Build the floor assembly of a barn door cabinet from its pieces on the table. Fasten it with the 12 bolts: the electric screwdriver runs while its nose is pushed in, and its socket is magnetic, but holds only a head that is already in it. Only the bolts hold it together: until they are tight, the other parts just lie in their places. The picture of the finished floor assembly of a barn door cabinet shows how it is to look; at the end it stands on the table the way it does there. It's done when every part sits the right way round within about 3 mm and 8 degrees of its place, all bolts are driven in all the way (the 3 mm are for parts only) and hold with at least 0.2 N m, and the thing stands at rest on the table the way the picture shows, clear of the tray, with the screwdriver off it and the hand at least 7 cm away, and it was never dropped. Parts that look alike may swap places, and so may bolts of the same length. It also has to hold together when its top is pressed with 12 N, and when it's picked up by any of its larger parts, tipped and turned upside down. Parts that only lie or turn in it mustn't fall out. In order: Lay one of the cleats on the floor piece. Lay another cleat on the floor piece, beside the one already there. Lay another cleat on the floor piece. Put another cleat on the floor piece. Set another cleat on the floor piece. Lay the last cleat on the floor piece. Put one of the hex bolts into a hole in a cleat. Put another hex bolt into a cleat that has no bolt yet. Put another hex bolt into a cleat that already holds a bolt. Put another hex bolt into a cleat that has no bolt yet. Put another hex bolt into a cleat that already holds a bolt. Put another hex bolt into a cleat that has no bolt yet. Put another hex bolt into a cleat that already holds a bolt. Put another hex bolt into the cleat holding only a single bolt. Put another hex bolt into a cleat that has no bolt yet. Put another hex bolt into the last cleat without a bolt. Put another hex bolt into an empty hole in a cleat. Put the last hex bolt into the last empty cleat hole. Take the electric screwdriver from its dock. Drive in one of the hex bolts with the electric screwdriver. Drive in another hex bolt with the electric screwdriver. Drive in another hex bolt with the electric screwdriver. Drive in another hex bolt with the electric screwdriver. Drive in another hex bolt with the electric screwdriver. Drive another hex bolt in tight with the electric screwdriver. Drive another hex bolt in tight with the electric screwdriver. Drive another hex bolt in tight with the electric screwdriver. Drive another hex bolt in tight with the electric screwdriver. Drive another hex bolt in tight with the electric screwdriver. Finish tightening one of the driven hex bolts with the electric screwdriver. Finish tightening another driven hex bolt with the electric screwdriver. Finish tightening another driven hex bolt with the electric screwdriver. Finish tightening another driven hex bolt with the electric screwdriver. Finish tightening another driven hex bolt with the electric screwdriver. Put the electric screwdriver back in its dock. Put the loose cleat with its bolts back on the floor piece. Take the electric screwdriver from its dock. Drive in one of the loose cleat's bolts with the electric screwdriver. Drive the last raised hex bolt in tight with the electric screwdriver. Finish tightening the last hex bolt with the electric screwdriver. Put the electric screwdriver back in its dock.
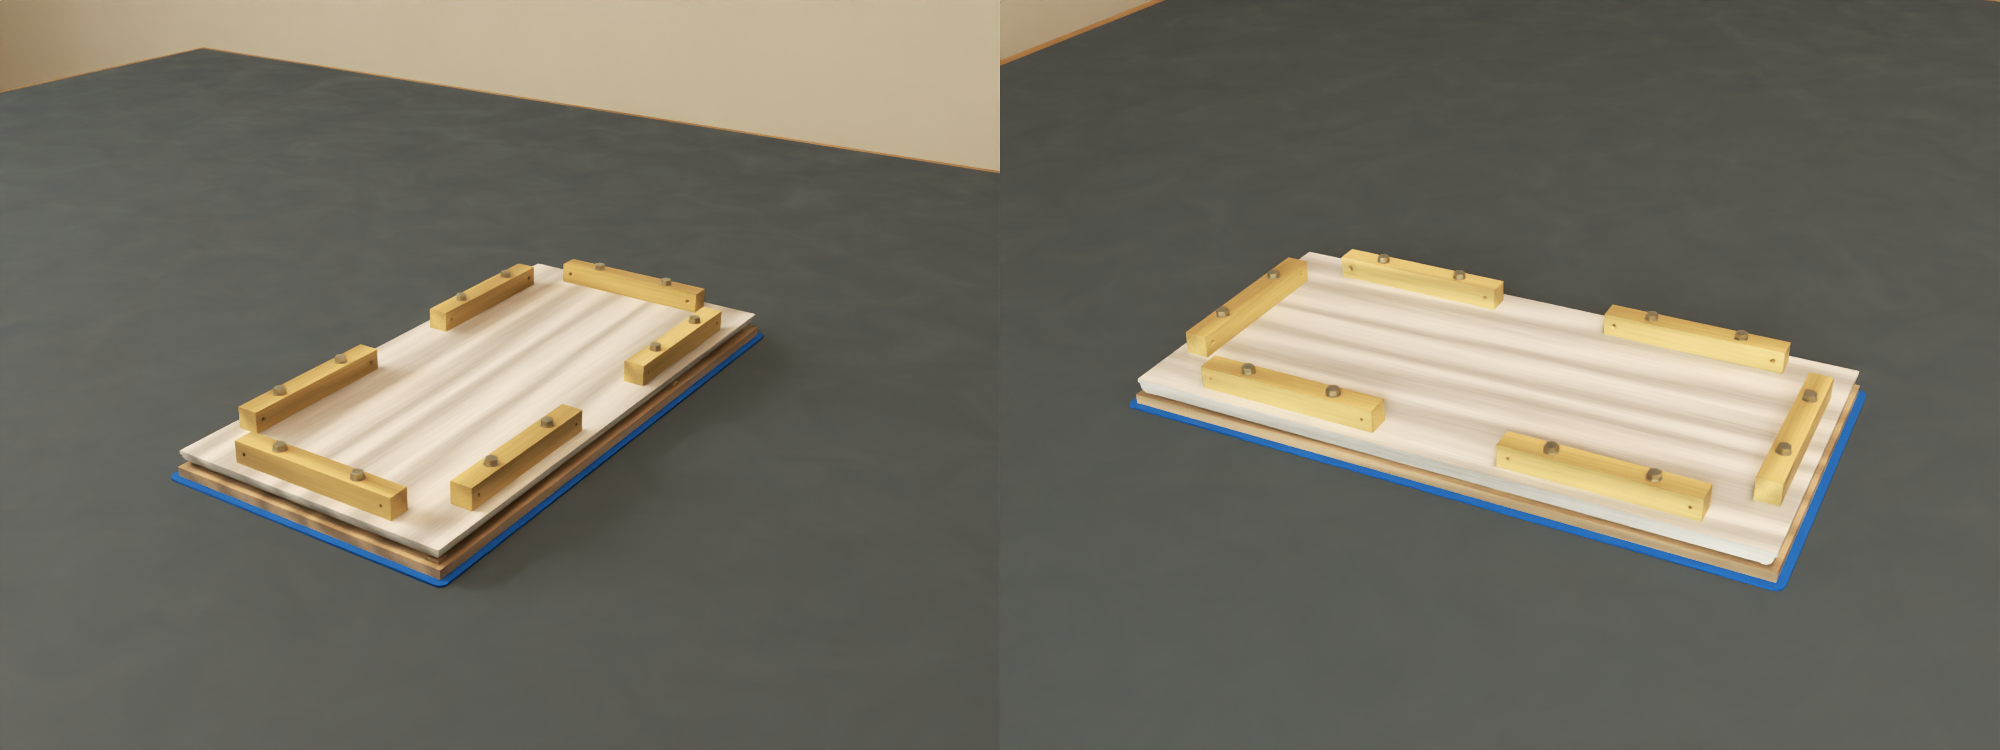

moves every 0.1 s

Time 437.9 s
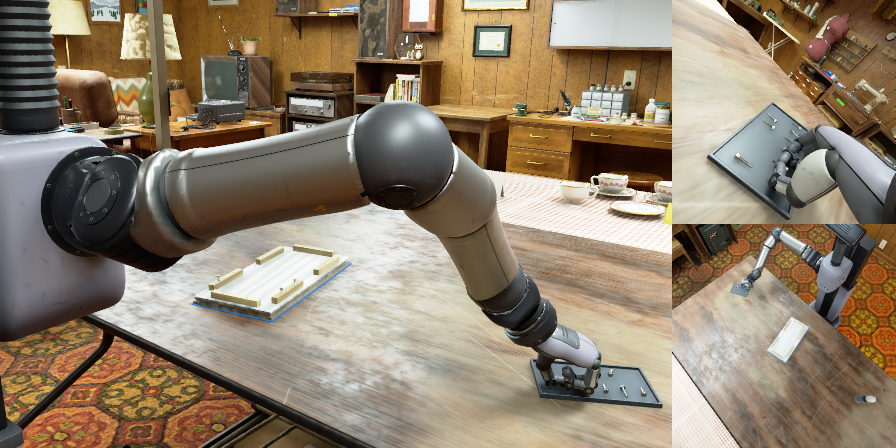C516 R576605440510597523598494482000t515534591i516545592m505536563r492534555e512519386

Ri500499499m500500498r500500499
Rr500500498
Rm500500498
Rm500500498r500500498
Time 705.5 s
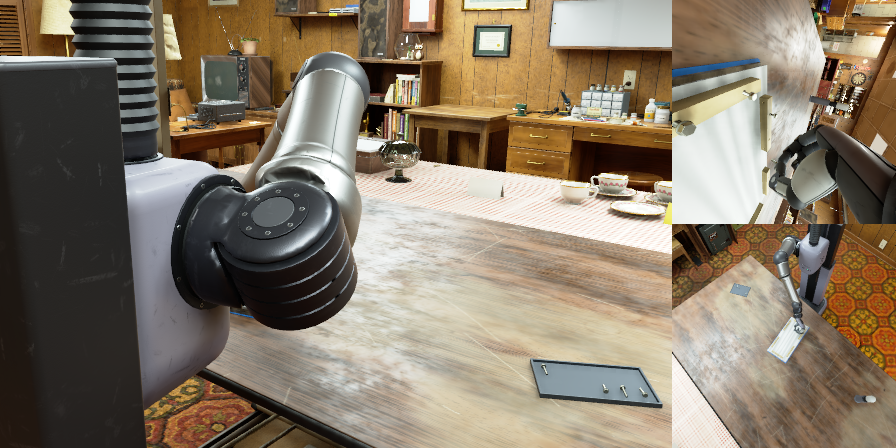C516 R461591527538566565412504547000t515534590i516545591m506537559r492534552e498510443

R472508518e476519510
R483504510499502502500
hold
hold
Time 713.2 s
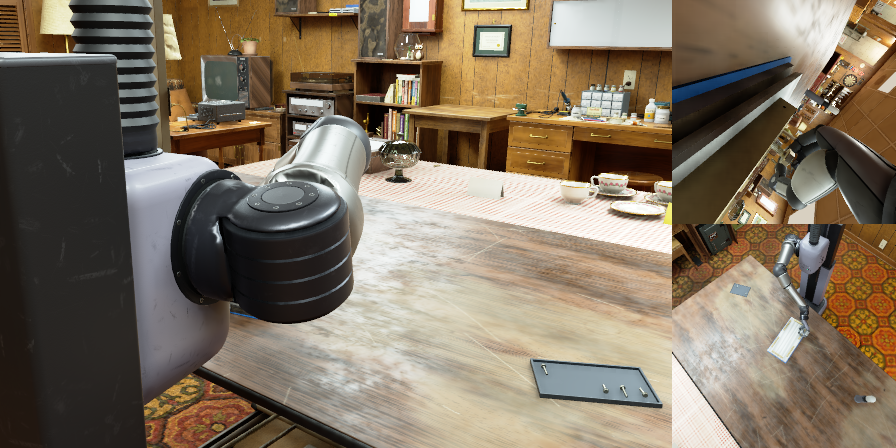C516 R454594530549535580414502552000t515534590i516545591m506537559r492534552e499529449

R500503500
R500504499
R500505499
R500505499
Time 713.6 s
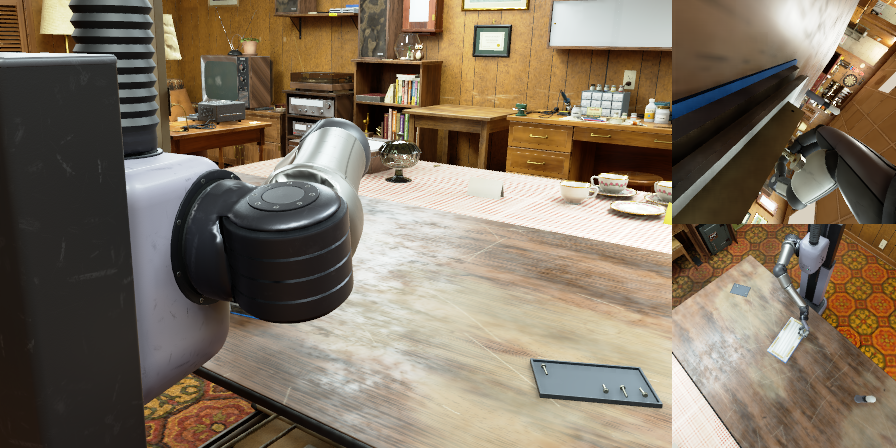C516 R454595530549535580414502552000t515534590i516545591m506537559r492534552e499530449

R500505499
R499505500
hold
hold
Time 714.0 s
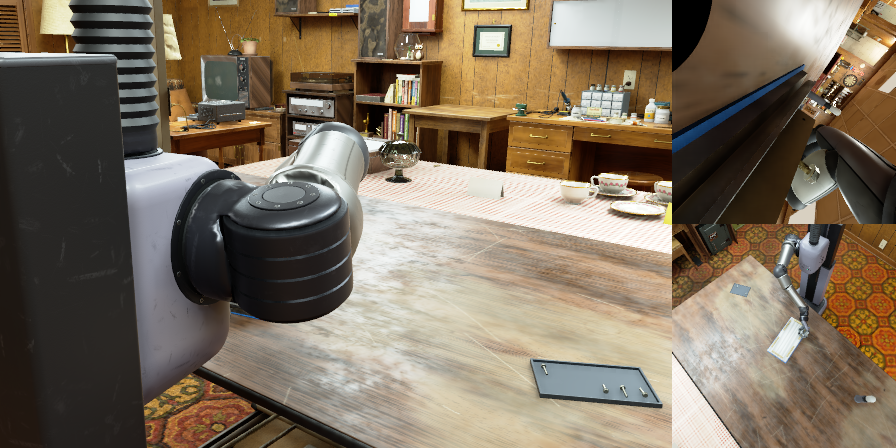C516 R454597531549535580414502552000t515534590i516545591m506537559r492534552e498531449

R500500499
hold
hold
hold
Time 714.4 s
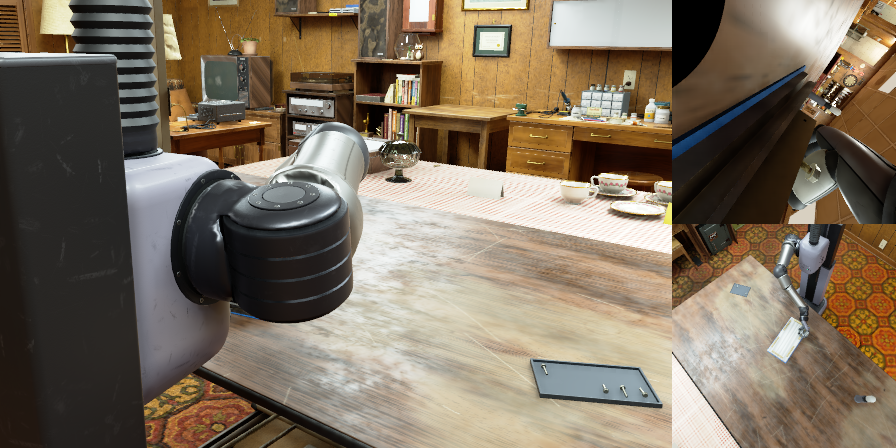C516 R454597530549535580414502552000t515534590i516545591m506537559r492534552e498531449

hold
hold
hold
Rt500499500i500502500m500500501r500500501
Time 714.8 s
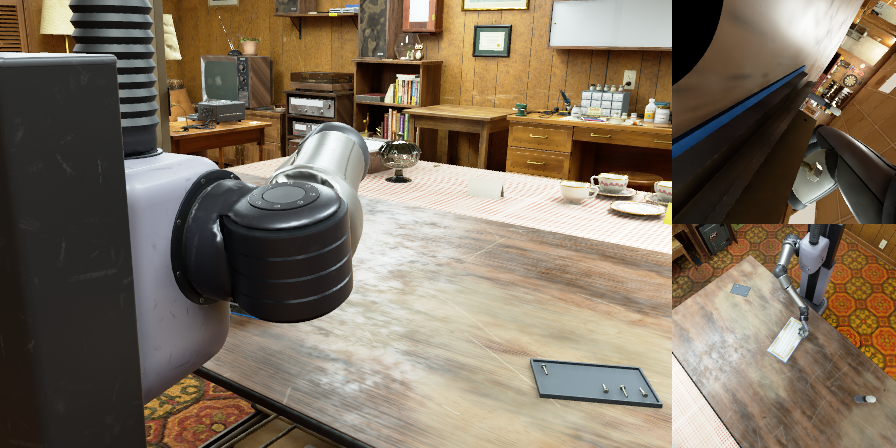C516 R454597530549535580414502552000t515534590i516545591m506537559r492534552e498531449

Rt500496500i499504500m500500503r500500502
Rt500495501i499505501r500500503
hold
Rt500498500
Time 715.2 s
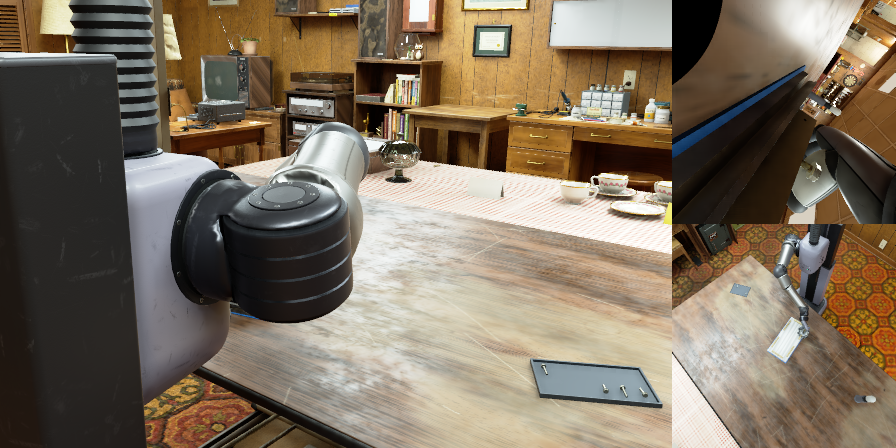C516 R454597530549535580414502552002t515529591i515550592m506537562r492534555e498531449

Ri500501500
hold
hold
hold
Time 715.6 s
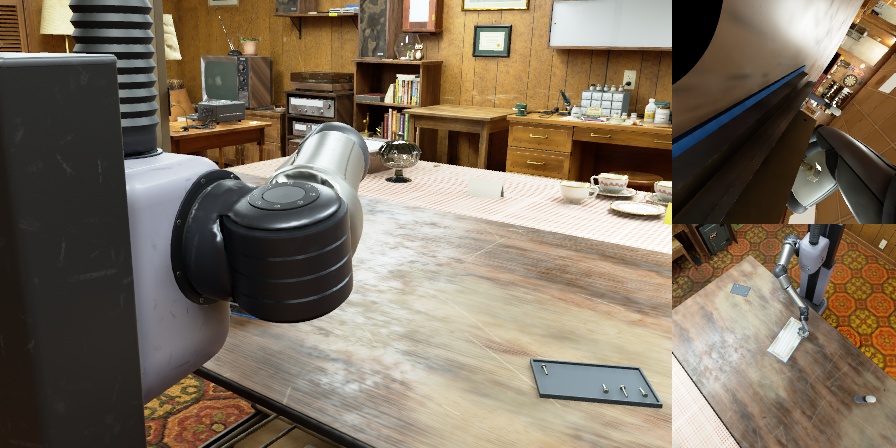C516 R454597530549535580414502552002t515529590i515550592m506537562r492534555e498531449

hold
hold
hold
R499498499
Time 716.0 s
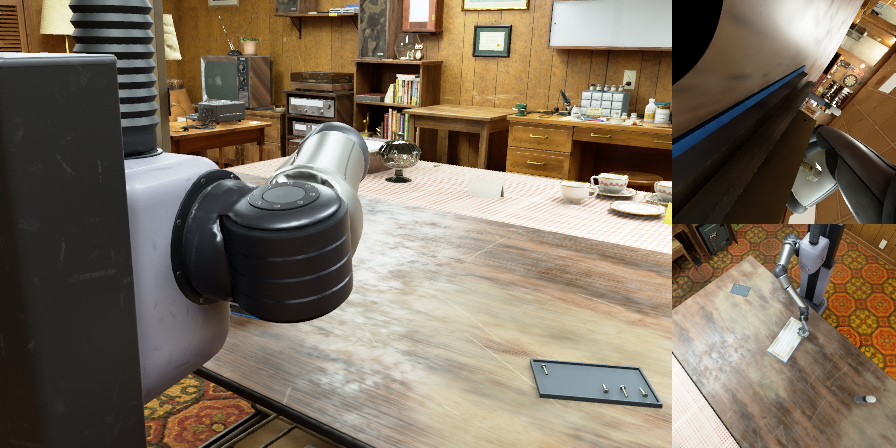C516 R454597530549535580414502552002t515529590i515550592m506537562r492534555e498531449

R498496498498500501500
R497492496495500503500
R497486495490500505500
R497482494486500507500e510477494
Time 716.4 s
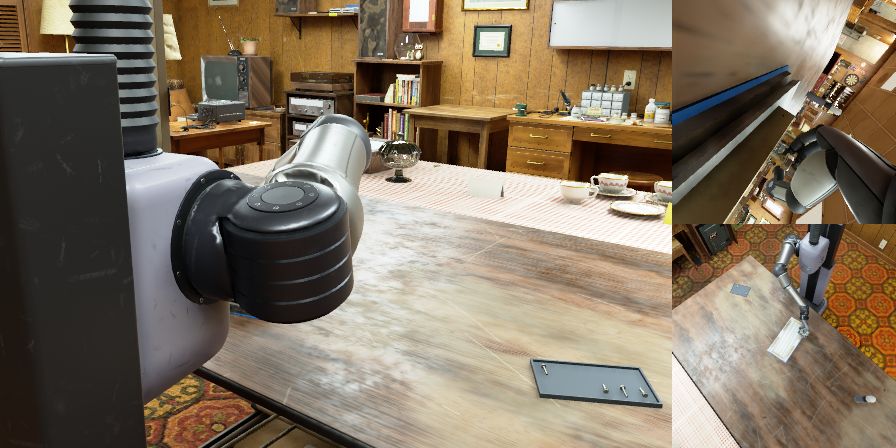C516 R453595529548541578414502552002t515529590i515550592m506537562r492534555e499529449

R498479495482499509500
R499481496479499511500
R499485498478498513500
R500490500478498514500
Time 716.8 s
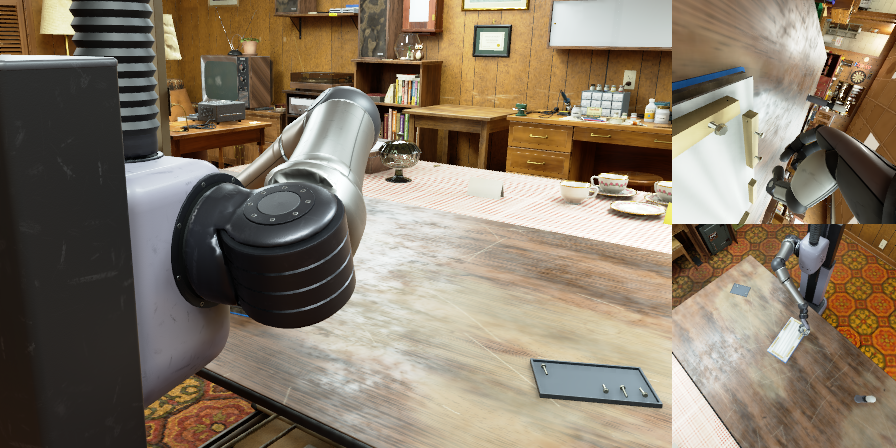C516 R453590528541562567413504550002t515529590i515550592m506537562r492534555e501520447

R500495501479497514500
R500497501481498513500
R499497501485498511500
R499496501490499508500
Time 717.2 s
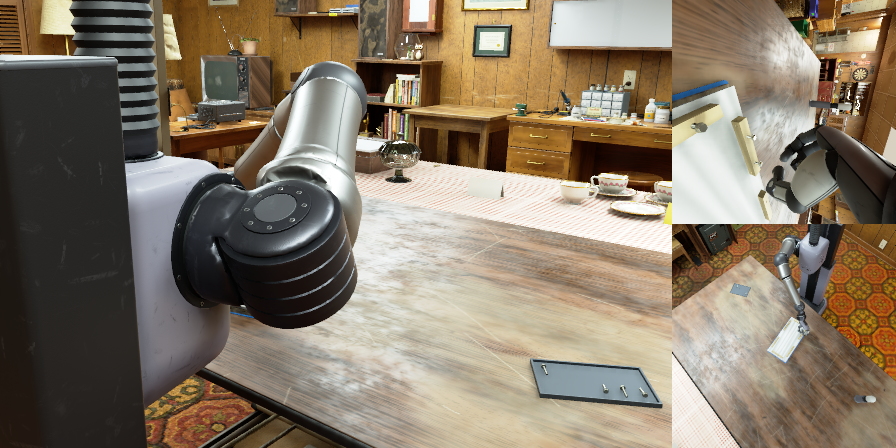C516 R452591528531578555412502547002t515529590i515550592m506537562r492534555e497513445

R500496501495500505500
hold
hold
hold
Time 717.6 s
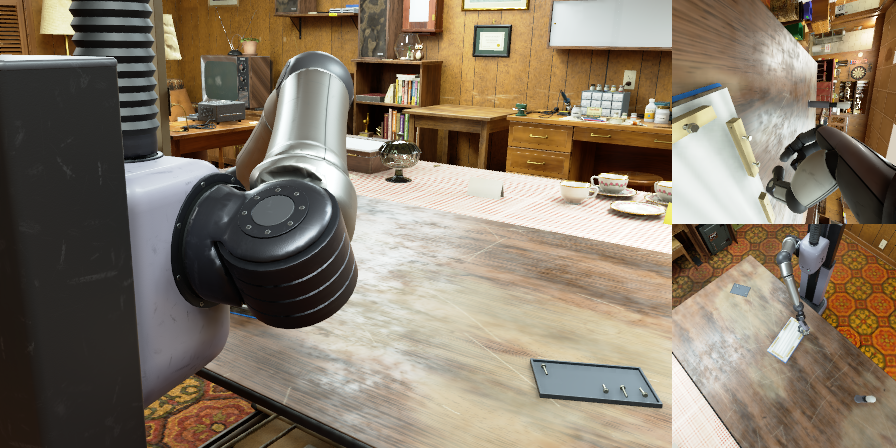C516 R452590528528581551412500547002t515529590i515550592m506537562r492534555e493510444

hold
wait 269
B501506497
B504517492
B507531485
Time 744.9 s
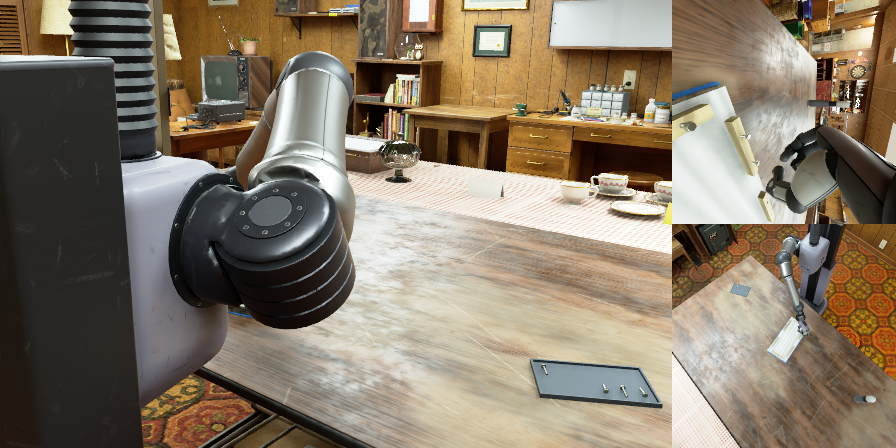C516 R452590528528581551412500548002t515529590i515550592m506537562r492534555e491510445

B510543479
R497501502 B512553473
B514560470
B515563468
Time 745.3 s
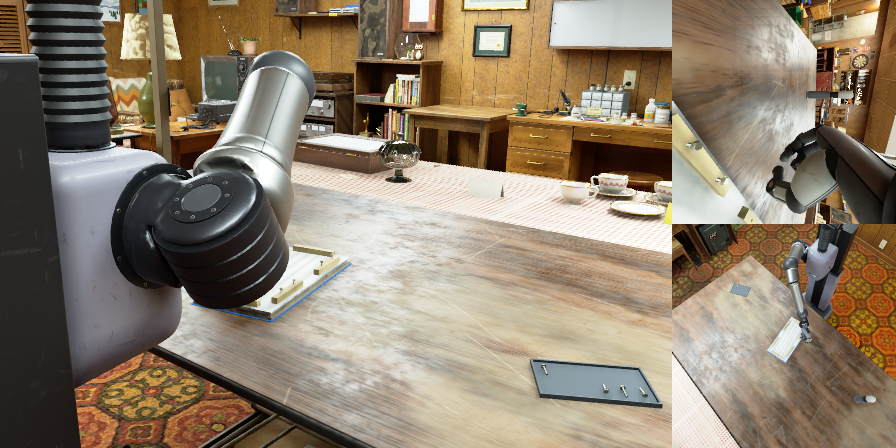C516 R446590542531581549416500554002t515529590i515550592m506537562r492534555e479510455

B515564468
B514562469
B513557471
B511549475
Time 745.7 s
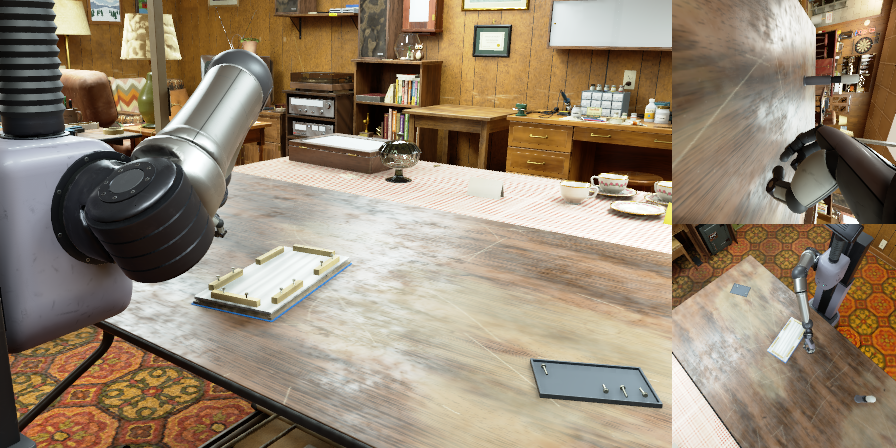C516 R440590559536581546421500561002t515529590i515550592m506537562r492534555e466510469

B509539480
B506526487
B503512494
hold
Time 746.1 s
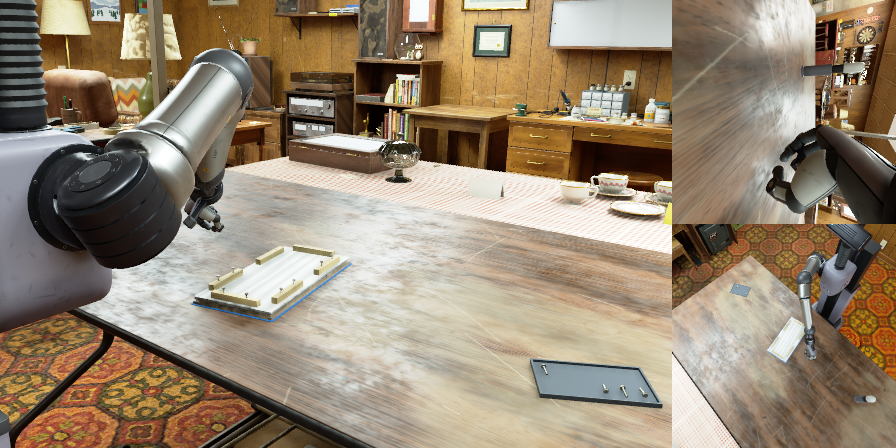C516 R438590567538581544424501565002t515529590i515550592m506537562r492534555e460510476

hold
hold
hold
hold
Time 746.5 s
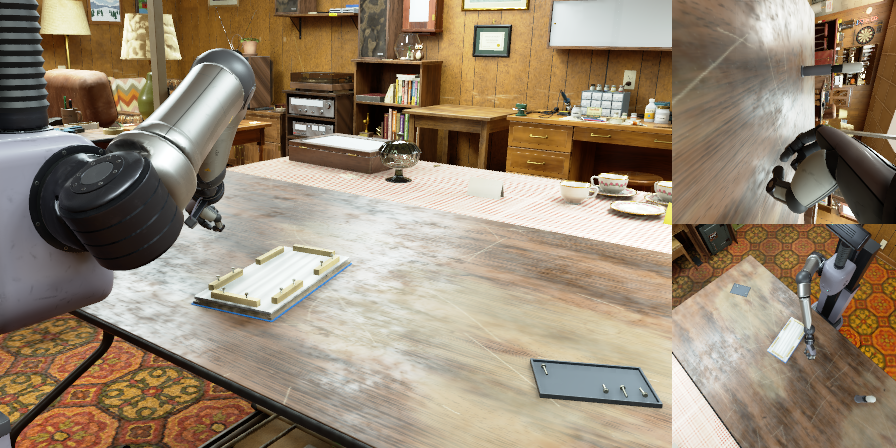C516 R438590566538581544424500565002t515529590i515550592m506537562r492534555e460510476

hold
hold
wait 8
R500499499500501500500t500502499i500499499
R501499498499504501500t501505498i501496498m500500499r500500499
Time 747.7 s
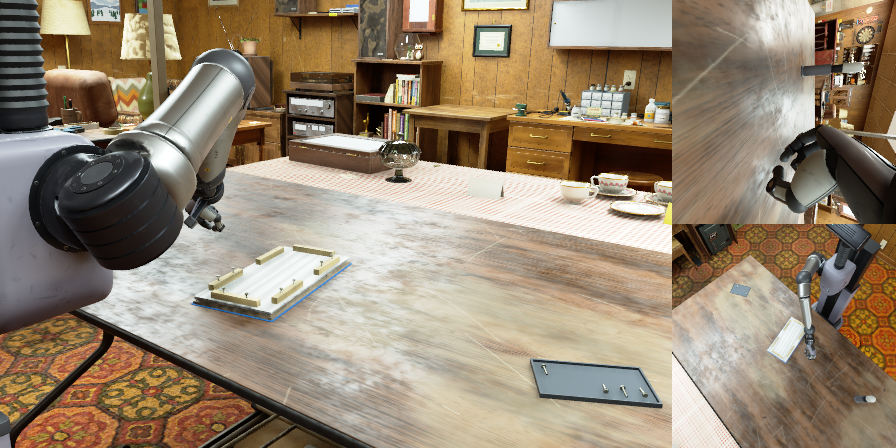C516 R438590566538581544424500565001t515530590i515550591m506537562r492534555e460510476

R503499496498508502500t501508497i501493497m500500497r500500497
R506498494497514503500t501509496i502492496e503498498
R510498491496518504500t499497502i499502502m500500502r500500501e511499497
R516497488496522506500
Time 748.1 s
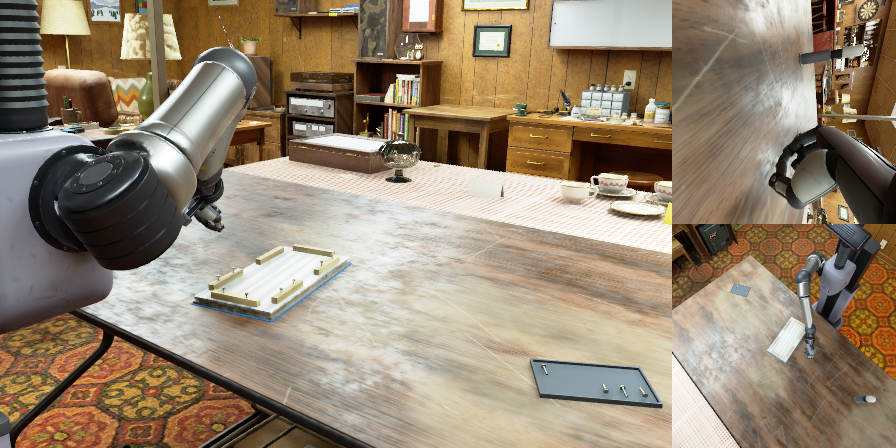C516 R440590564541584536434500575000t515534589i516546590m506536561r492534554e461510475

R521498483496524507500i499504502
R526499477496524507500e520493489
R531499472497524507500
R538498467497524507500
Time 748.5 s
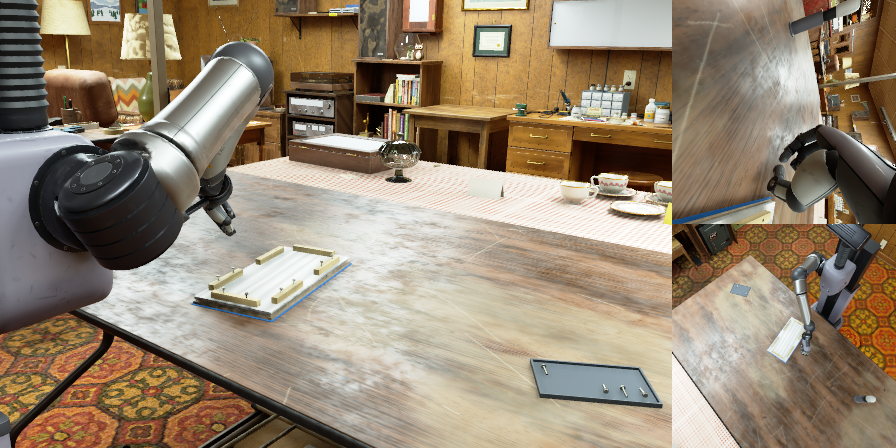C516 R448590557541589522456499590000t514530591i515549592m506537563r492534555e467508472

R542498464498524507500
R546499461498524507500e525482477
R548500458498524507500
R550500456498523507500
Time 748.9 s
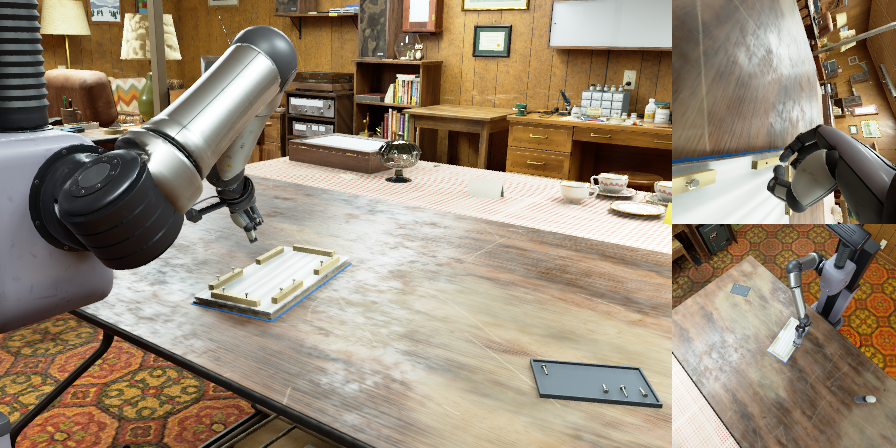C516 R463590544538592510480498598000t514530591i515549592m506537563r492534555e475503465

R551501454499523507500
R552502453500522507500
R552502453500521507500e536496461
R553502453500520506500
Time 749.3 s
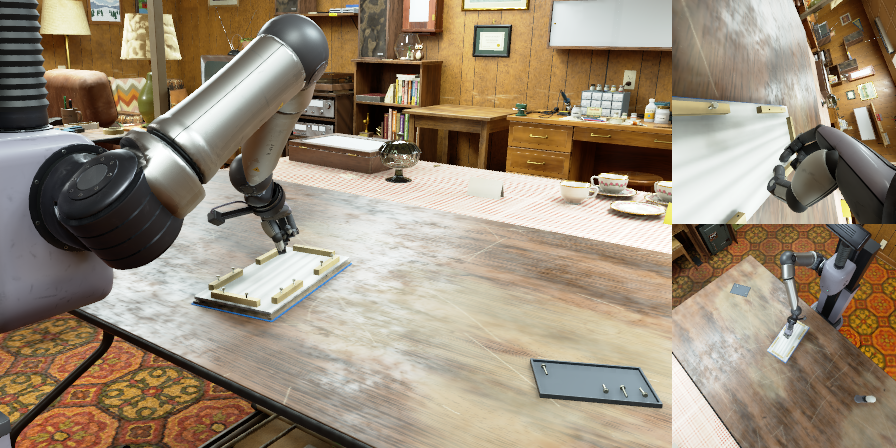C516 R479590529532595501504497600000t514530591i515549592m506537563r492534555e485500455

R553502453501520506500
R554502453501519506500
R554503453501519506500e529503453
R553503453501519506500
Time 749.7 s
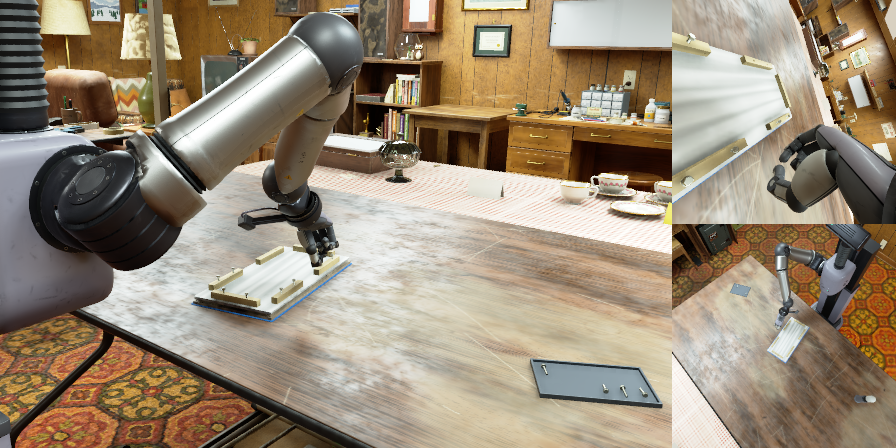C516 R495591514525597497524497597000t514530591i515549592m506537563r492534555e495500441

R551504453502519505500
R551505453502518505500
R551505453502518505500e519510450
R552504453502518505500
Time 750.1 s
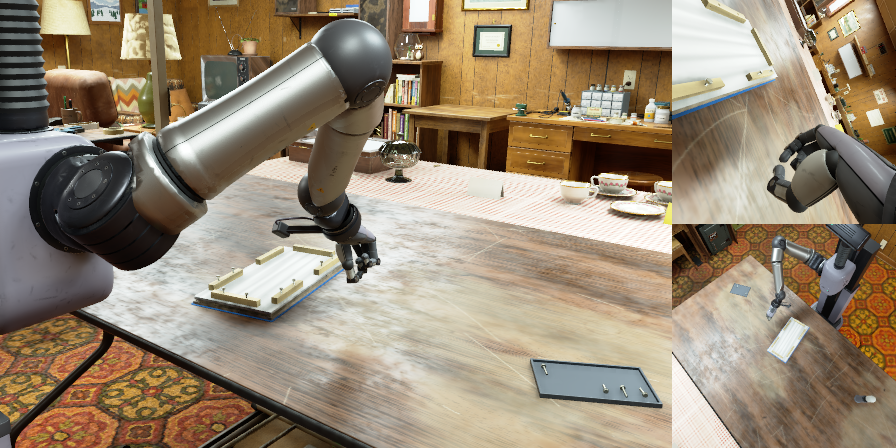C516 R509592502519598495541497591000t514530591i515549592m506537563r492534555e502502425

R553503454503518505500
R553502455503519504500
R553502455503519504500e505512455
R552502455503519504500
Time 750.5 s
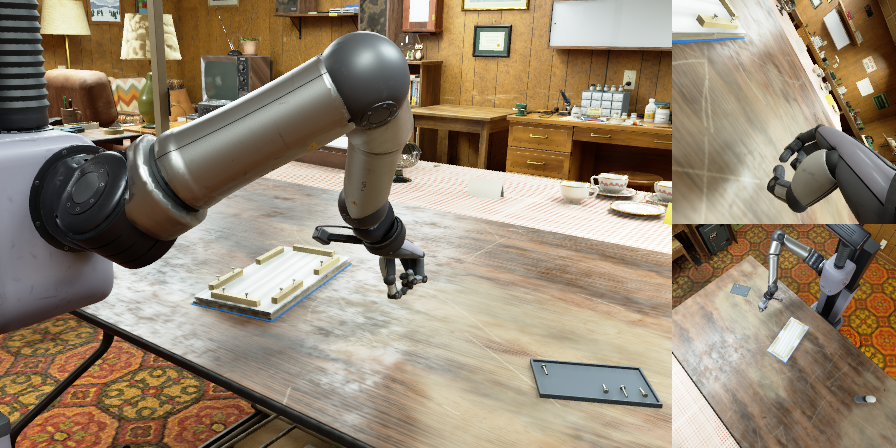C516 R528594485512599495561496579000t514530591i515549592m506537563r492534555e505505410

R552503454504519504500
R552504453505519504500
R553505452505519503500e500514465
R552505453505520503500
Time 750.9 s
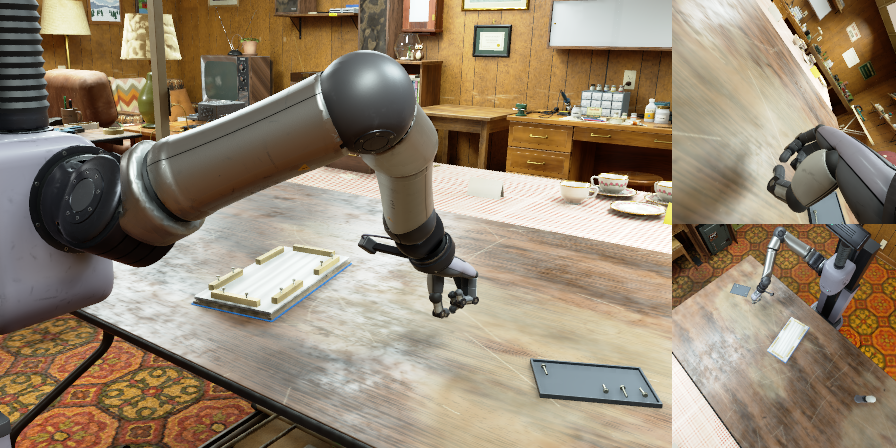C516 R544595471507600499576495565000t514530591i515549592m506537563r492534555e505509398

R552504454505521503500e499514475
R553505454505521503500
R552505455506522503500
R551505456506523502500e501514486
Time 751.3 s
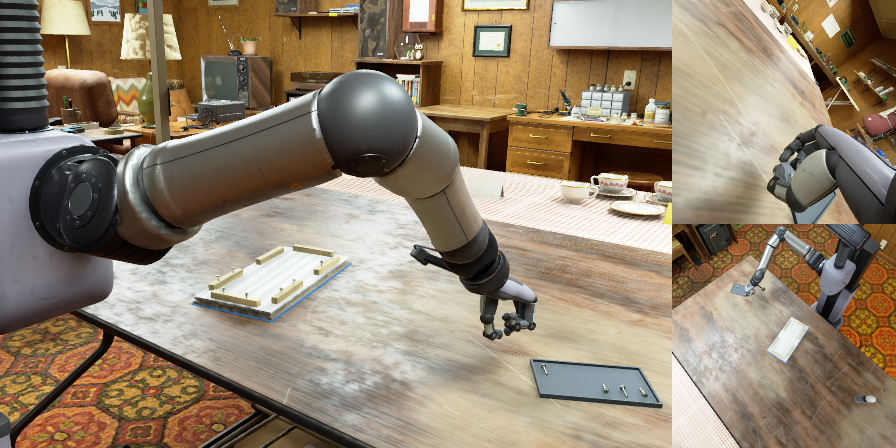C516 R561597457504600504589495546000t514530591i515549592m506537563r492534555e505513391

R547505457507523502500
R544505459507524501500
R541506461507524501500
R538506465507525501500e503518494
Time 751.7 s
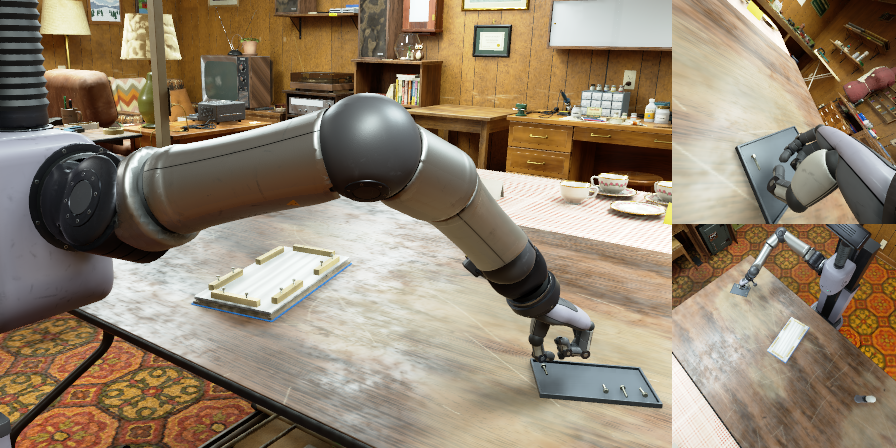C516 R575599444503599510597494522000t514530591i515549592m506537563r492534555e505517387

R534505469507525500500
R528504473508525500500
R522503478507524499500
R516503482507524499500
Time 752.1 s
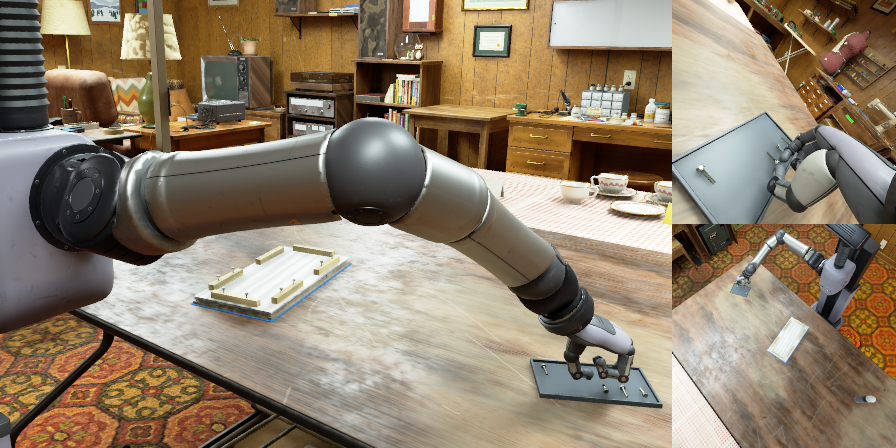C516 R583600437506598517600494498000t514530591i515549592m506537563r492534555e506522386

R512503487506521498500
R508503491505517498500
R505502495504512498500
hold
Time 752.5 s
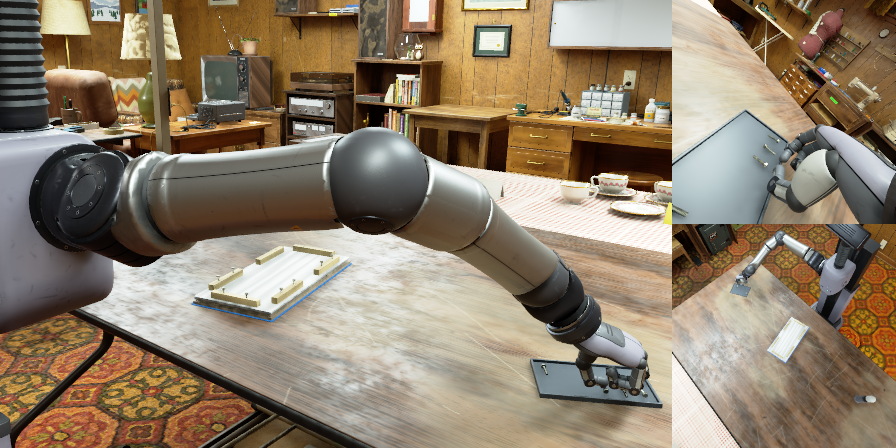C516 R587601433512597521597493476000t514530591i515549592m506537563r492534555e507524387

hold
hold
R499499500
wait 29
R499500503
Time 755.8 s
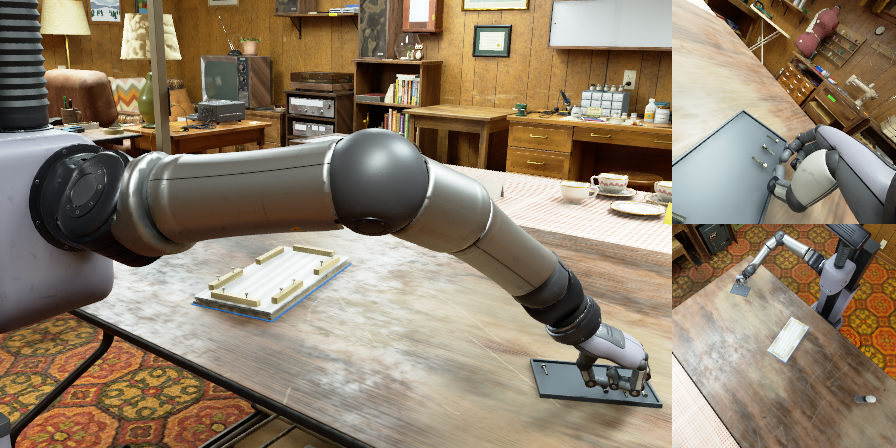C516 R587601433512597521597493475000t514530591i515549592m506537563r492534555e507525387

R499501506
R500503510
R501505513500501500500
R500508512
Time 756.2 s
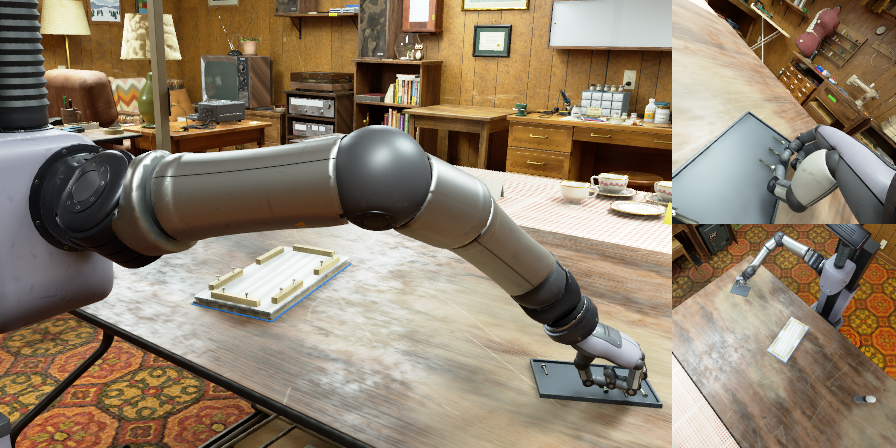C516 R587603436512597521596493474000t514530591i515549592m506537563r492534555e508524390

R500508510
R499506506
R499504504
R499502502
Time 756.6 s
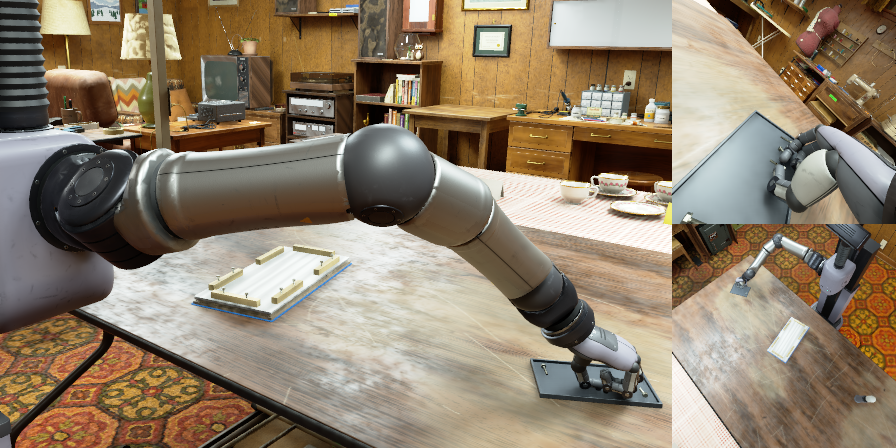C516 R587605438512597521596493474000t514530591i515549592m506537563r492534555e509524393

R499502500
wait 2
Rt500503500i500498500
Rt500505500i500495500
Rt500505500
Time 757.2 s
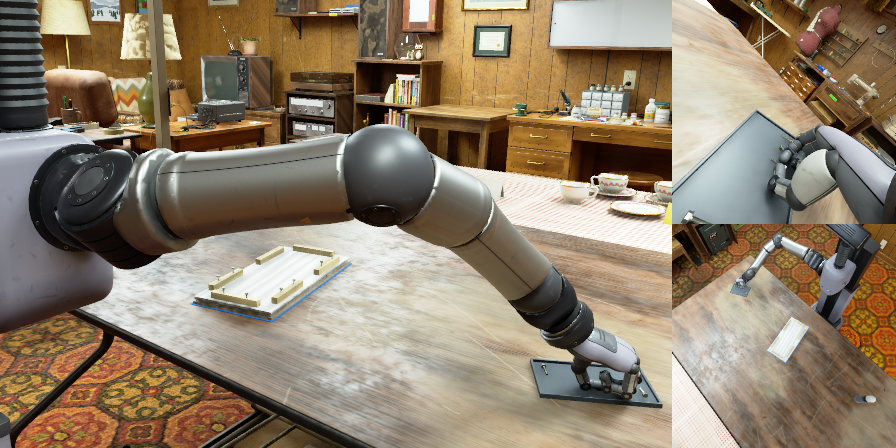C516 R587605438512597521596493474000t515533590i515547592m506537563r492534555e510525393

Rt500504500i501495500
Rt500499500i500499499
Rt500500499m500500498r500500499
Rr500500498
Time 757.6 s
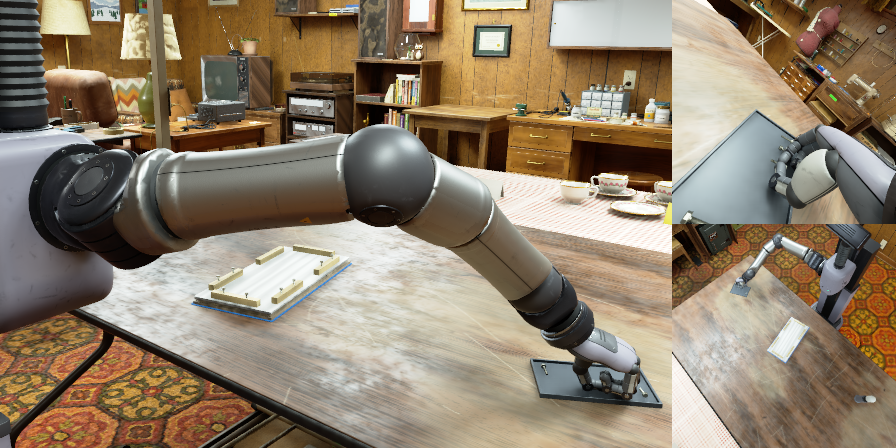C516 R587605438512597521596493474000t515534590i516545592m506537562r492534555e510525393

Ri500498500m500500497
hold
Rr500500499
Ri500499499
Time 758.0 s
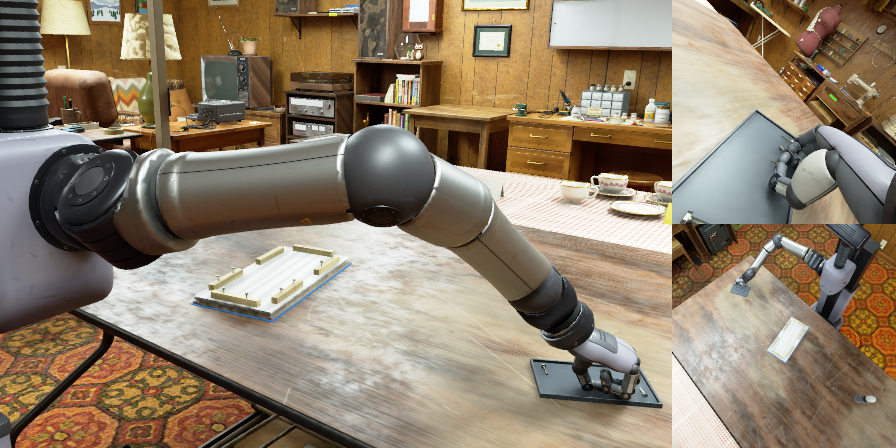C516 R587605438513597521596493474000t515534590i516545592m506537560r492534553e510525393

hold
hold
hold
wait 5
R499498500
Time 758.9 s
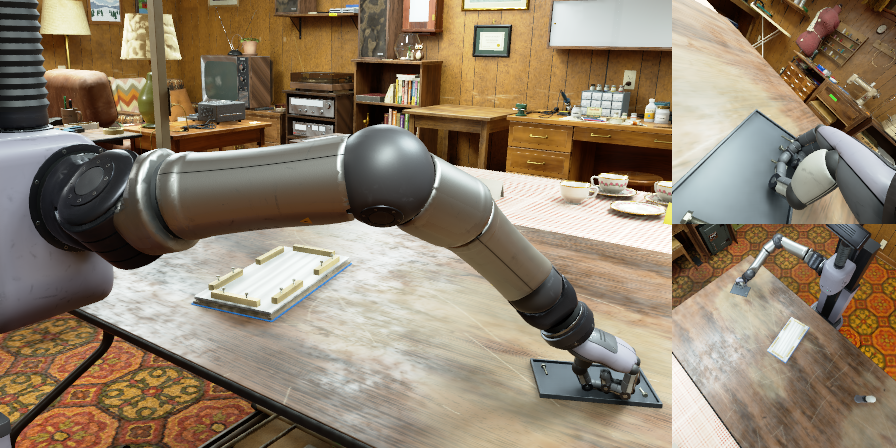C516 R587605438512597521596493474000t515534590i516545591m506537559r492534553e510525393

R500493501
R500486501
R500476501e496495491
R499467501
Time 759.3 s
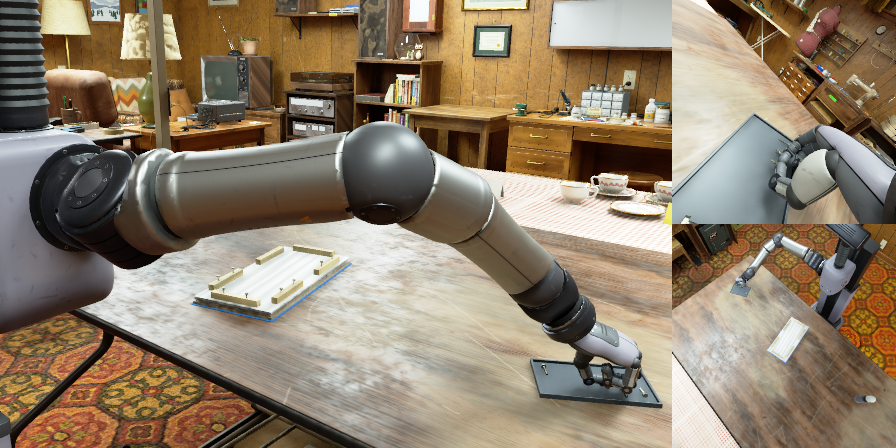C516 R588602438513597521596493474000t515534590i516545591m506537559r492534553e509524392

R499466501
R499470500
R499480500
R499488500
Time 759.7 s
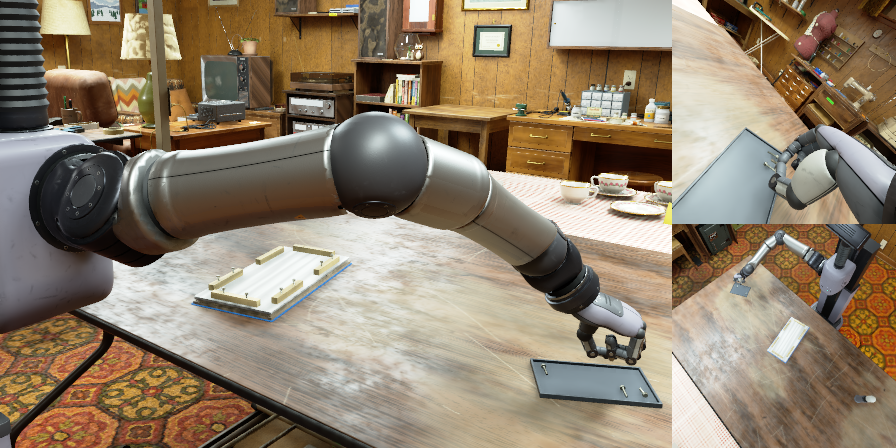C516 R588593438513597521596493474000t515534590i516545591m506537559r492534553e507521389

hold
hold
hold
hold
hold
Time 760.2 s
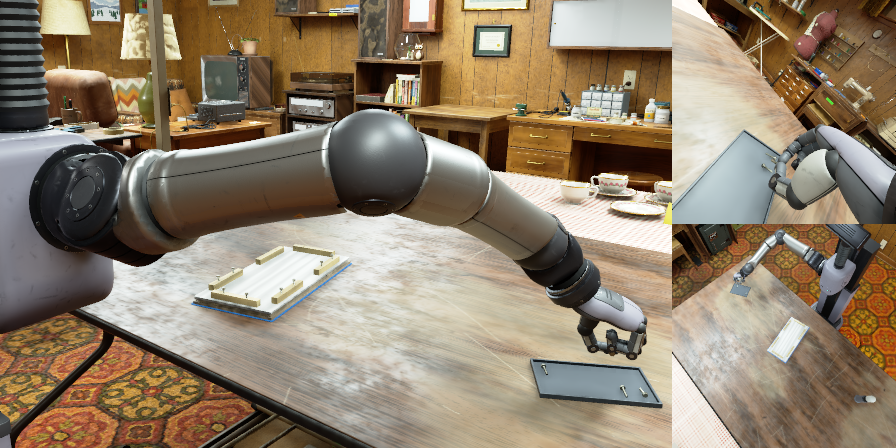C516 R588592438512597521596493474000t515534590i516545591m506537559r492534553e507521388

B500500501
B499500502
hold
hold
